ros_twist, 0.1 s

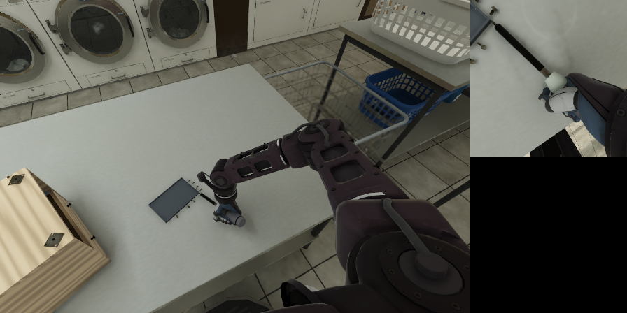R 375 -102 24, -42 64 -64, 8 -68 -73, 0, tips 30 53 86, 17 30 60, 5 28 60, -7 25 55, -18 24 55. Base. Head -26 51. Camera 118 -36 698, 56 -27 -78, -44 -90 0

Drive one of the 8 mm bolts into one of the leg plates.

twist: {linear: {x: 0.000, y: 0.000, z: 0.000}, angular: {x: 0.04, y: 0.05, z: -0.04}}
gripper: {position: 0.000}
thumb: {thumb_x: 0.000, thumb_y: 0.000, thumb_z: 0.000}
index: {index_x: 0.000, index_y: 0.000, index_z: 0.000}
middle: {middle_x: 0.000, middle_y: 0.000, middle_z: 0.000}
ring: {ring_x: 0.000, ring_y: 0.000, ring_z: 0.000}
little: {little_x: 0.000, little_y: 0.000, little_z: 0.000}
cmd_vel: {linear: {x: 0.000, y: 0.000}, angular: {z: 0.00}}
head: {pan: 0.00, tilt: 0.00}
